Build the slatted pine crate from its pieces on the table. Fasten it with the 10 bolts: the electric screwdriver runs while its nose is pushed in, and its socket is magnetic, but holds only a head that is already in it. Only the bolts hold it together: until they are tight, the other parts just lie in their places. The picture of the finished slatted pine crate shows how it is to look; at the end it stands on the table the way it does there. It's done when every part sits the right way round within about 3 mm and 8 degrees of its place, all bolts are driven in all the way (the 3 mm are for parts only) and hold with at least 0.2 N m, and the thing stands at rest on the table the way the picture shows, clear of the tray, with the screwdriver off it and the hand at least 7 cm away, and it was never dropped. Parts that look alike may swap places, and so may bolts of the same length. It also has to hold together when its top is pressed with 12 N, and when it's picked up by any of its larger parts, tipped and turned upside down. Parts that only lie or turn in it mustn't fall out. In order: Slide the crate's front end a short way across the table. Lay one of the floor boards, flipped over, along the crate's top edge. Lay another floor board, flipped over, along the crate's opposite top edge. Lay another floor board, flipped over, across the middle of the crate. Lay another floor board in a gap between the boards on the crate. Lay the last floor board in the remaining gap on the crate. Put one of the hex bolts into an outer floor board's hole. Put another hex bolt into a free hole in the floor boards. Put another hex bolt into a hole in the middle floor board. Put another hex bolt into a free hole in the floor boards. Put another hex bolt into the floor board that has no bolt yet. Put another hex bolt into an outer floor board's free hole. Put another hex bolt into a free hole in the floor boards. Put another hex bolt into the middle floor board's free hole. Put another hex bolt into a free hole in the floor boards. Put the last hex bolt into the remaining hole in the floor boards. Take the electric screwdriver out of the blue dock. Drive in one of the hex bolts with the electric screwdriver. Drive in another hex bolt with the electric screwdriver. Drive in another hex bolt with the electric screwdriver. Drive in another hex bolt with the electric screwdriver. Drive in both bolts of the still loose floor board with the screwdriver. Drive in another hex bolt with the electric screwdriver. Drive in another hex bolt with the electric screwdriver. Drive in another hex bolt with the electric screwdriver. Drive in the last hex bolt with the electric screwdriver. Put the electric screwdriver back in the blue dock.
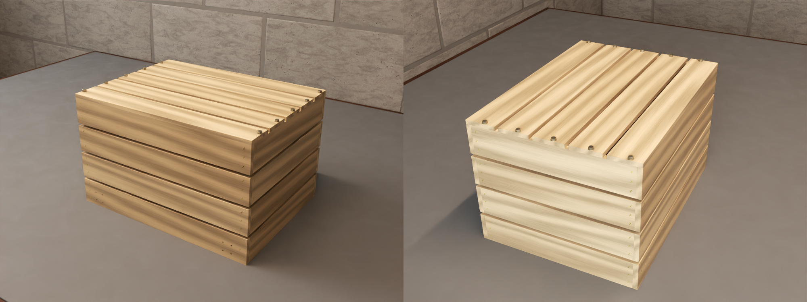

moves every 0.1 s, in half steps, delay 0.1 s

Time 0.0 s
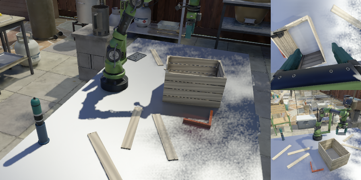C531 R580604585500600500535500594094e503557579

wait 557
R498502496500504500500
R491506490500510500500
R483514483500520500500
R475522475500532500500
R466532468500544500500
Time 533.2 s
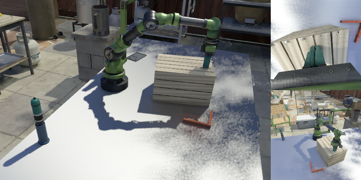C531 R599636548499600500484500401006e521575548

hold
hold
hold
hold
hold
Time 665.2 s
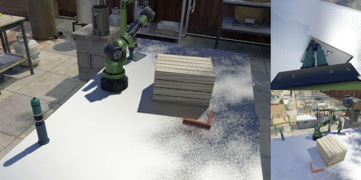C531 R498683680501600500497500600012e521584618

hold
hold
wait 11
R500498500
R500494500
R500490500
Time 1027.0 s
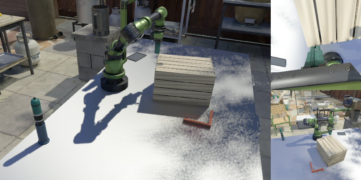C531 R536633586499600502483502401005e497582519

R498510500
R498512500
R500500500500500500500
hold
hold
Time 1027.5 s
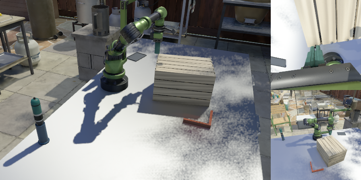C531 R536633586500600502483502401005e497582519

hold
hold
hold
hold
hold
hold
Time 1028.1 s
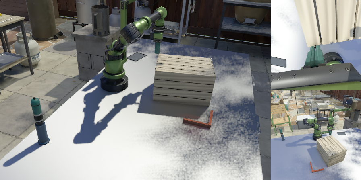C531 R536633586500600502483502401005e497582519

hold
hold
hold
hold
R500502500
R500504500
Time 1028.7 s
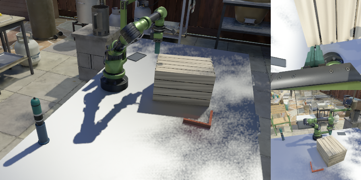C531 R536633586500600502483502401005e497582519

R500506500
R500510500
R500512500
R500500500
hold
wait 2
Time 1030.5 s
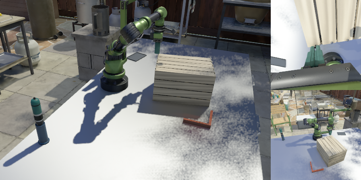C531 R536633587500600502483502401005e497582519

R500508500
R500510500
R500500500
hold
hold
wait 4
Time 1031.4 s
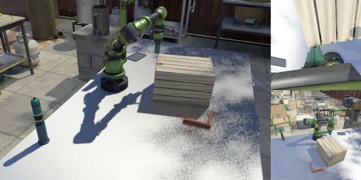C531 R536633587500600502483502401005e497582519

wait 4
R500496500
R500494502
R500490504
R500490504
R500492502
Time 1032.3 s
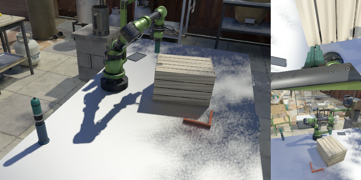C531 R536631587500600502483502401005e496581520

R500494500
hold
hold
hold
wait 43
R500504496
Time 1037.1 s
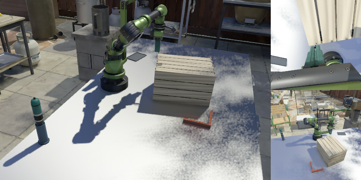C531 R536630587500600502483502401005e496581520

R500506494
R500508496
R500508496
R500508498
R500506498
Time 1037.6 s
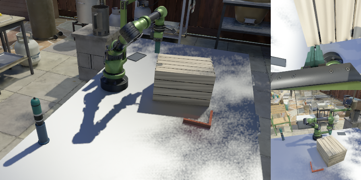C531 R536632586500600502483502401005e496582519

hold
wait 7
R500500502
R500502504
hold
R500504502
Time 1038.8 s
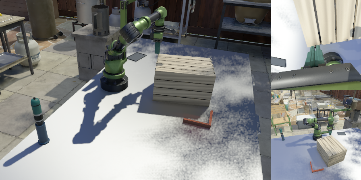C531 R536633586500600502483502401005e496582519

R500504500
R500506500
R500508500
R498508500
hold
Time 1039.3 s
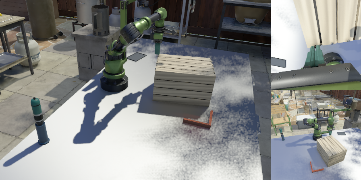C531 R536635586500600502483502401005e497582519

R498502500
hold
R500502500500500500500
hold
hold
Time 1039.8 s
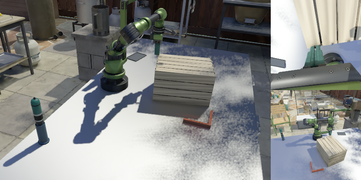C531 R536635586500600502483502401005e497582518

hold
hold
hold
hold
hold
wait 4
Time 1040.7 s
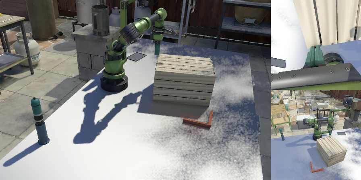C531 R536635586500600502483502401005e497582518

hold
hold
hold
hold
hold
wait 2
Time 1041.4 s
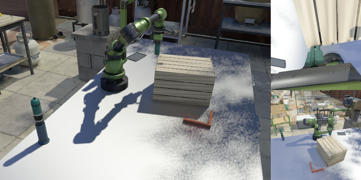C531 R536635586500600502483502401005e497582518

hold
hold
hold
hold
hold
hold
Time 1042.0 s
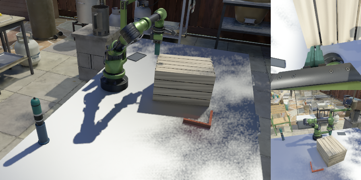C531 R536635586500600502483502401005e497582518

hold
hold
hold
hold
hold
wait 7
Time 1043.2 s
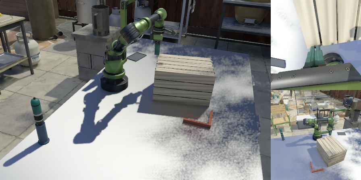C531 R536635586500600502483502401005e497582518

hold
hold
hold
hold
hold
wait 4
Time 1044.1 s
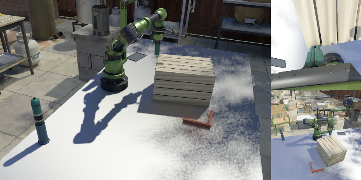C531 R536635586500600502483502401005e497582518

hold
hold
hold
hold
hold
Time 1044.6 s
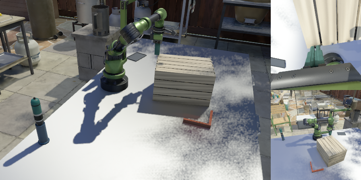C531 R536635586500600502483502401005e497582518

hold
hold
hold
hold
hold
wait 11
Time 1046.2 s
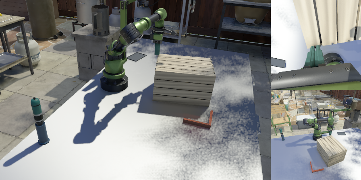C531 R536635586500600502483502401005e497582518

hold
hold
hold
hold
hold
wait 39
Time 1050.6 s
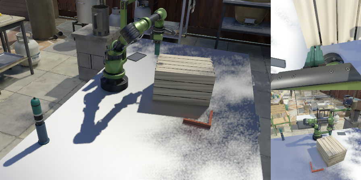C531 R536635586500600502483502401005e497582518

hold
hold
hold
hold
hold
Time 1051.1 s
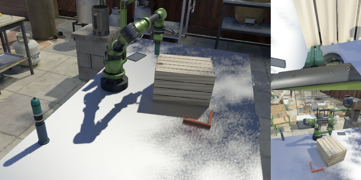C531 R536635586500600502483502401005e497582518

hold
hold
hold
hold
hold
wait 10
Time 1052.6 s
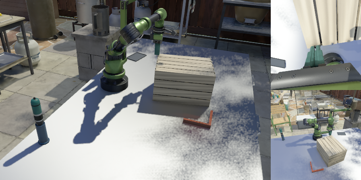C531 R536635586500600502483502401005e497582518

hold
hold
hold
hold
hold
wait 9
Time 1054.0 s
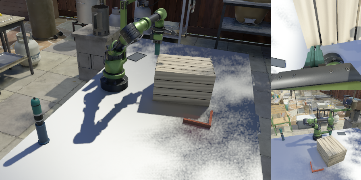C531 R536635586500600502483502401005e497582518

hold
hold
hold
hold
hold
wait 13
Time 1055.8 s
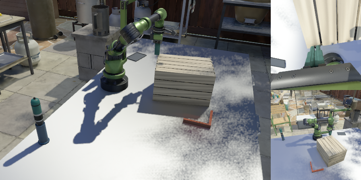C531 R536635586500600502483502401005e497582518

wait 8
R500502500500500500514
R500502500500500500508
hold
hold
R500500500
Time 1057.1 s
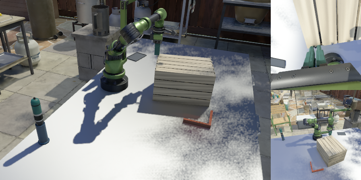C531 R536635586500600502483502401019e497583518

R500496500
R500494498
R502492498
R502492500
R500488500
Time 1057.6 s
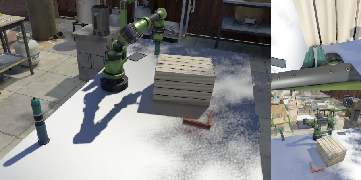C531 R536634586501600502483502401013e496582519

R500484500
R502484500500502500500
R506486498500504500514
R517486489500510500500
R533484482500518498538
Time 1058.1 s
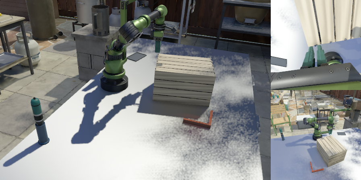C531 R538629585501600502479502402013e495580520

R551482475500526498500e502492508
R564482468500534498540
R572484458500540496536
R575486448500544496500
R575488438500546496500e510496507
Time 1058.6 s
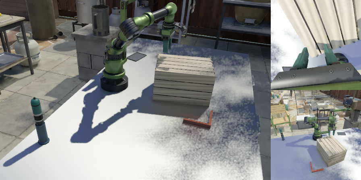C531 R555625576503600501449503414062e496577523

R572490432502548496500
R566492424502550494500
R560494419500550494500
R549494413500550496500e506506498
R541494408500552496500
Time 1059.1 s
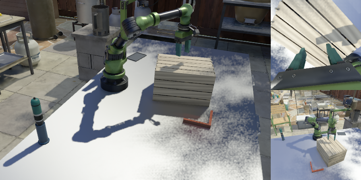C531 R573623555507600500416506446062e498577524

R531498400500552494500
R522500395500552494500e491510486
R510500393500552494500
R500500396502554494500
R492498400502554494500e481508485
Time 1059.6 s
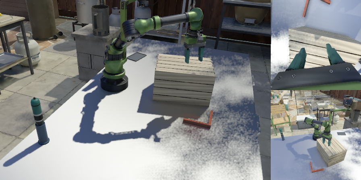C531 R578622530511599497401510488062e496579521

R486496401500554494500
R476494401500552496500
R469494404500552494500e475506487
R463494408500554494500
R459494410500554494500
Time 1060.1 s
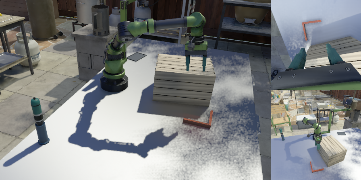C531 R572621500513599491411516542062e490581517

R457496416502548496500e477470521
R456496424502542496500e484446545
R452492427500542494500e489450547
R444494425498546492500e490462539
R434496426500550492500e490470533
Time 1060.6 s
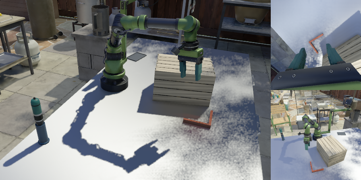C531 R561620481513598487434519573062e485571526

R428496430500550494500e492476529
R424498434500550494500e493480524
R418498438500550492500
R413496443500550492500e491484521
R409494445500552494500e497486520
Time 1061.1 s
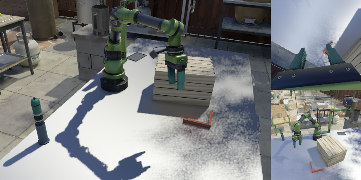C531 R541619462513597481477522595062e482566532

R409492447500550494500e501490514
R405496449498550492500e499492510
R403496453498550492500e499494510
R402496461498550492500e502496508
R402494467498550492500e504498506
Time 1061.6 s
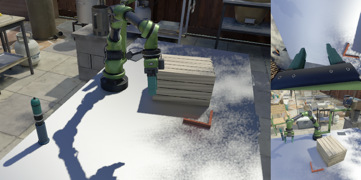C531 R513617447509596474529522593062e482564535

R400494471498548492500e502498504
R396494476498548492500e502500500
R393494482498550492500e502500500
R391494486498550492500e504502500
R395496490498548492500
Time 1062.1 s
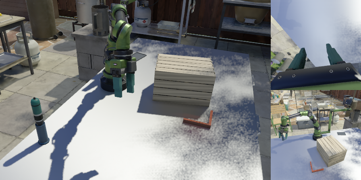C531 R487616441504595470566520572062e483564536

R401498493496548492500e494502494
R400498500496550492500e498502498
R400498508496548492500
R397496514496548492500e494500498
R395494518494550492500
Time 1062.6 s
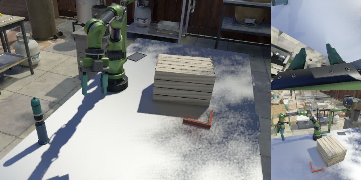C531 R460615440497594466592516535062e481564535

R399496522494548492500e496502496
R399494526494548492500
R403502529493548490500e498506492
R402510533494546492500
R404522535494544492500e497510484
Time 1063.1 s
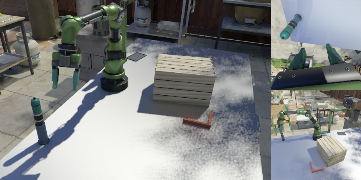C531 R430615447488592464599507485062e479565533

R408532535494542492500
R426538532494538494500e499514480
R442536529496530496500e505516480
R461526520496520498500
R475516513498512498500
